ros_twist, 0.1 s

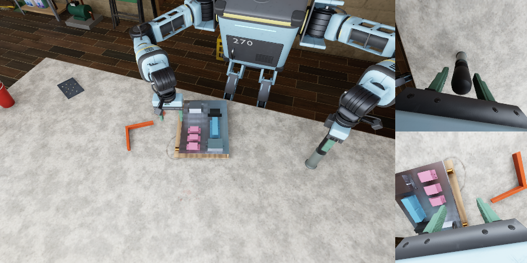R 574 -229 137, 0 0 -100, 31 -95 0, 71. L 518 366 171, 0 0 -100, 98 -22 0, 58. Base. Camera 1093 103 857, -55 -23 -81, -35 94 -3

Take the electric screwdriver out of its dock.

right_twist: {linear: {x: 0.000, y: 0.000, z: 0.000}, angular: {x: 0.00, y: 0.00, z: 0.00}}
right_gripper: {position: 0.071}
left_twist: {linear: {x: -0.002, y: 0.011, z: -0.062}, angular: {x: 0.00, y: 0.00, z: 0.00}}
left_gripper: {position: 0.058}
cmd_vel: {linear: {x: 0.000, y: 0.000}, angular: {z: 0.00}}
